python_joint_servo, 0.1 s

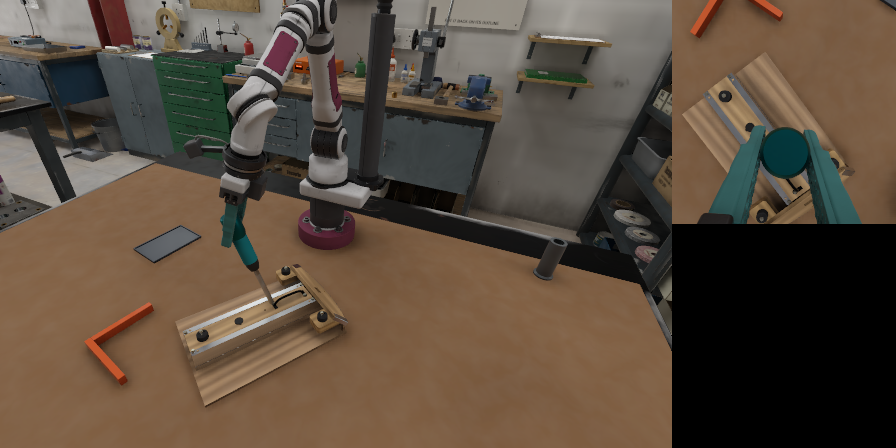R joints -4 13 109 -36 66 -109, 370 -35 221, 8 -25 -97, -97 -26 -1, 34. Camera 785 337 599, -78 -30 -55, -39 92 4
arm.servo_j([-0.072, 0.224, 1.894, -0.620, 1.145, -1.905])
arm.gripper.move(0.034)

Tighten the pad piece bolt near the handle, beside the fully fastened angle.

arm.servo_j([-0.073, 0.223, 1.895, -0.621, 1.144, -1.902])
arm.gripper.move(0.025)
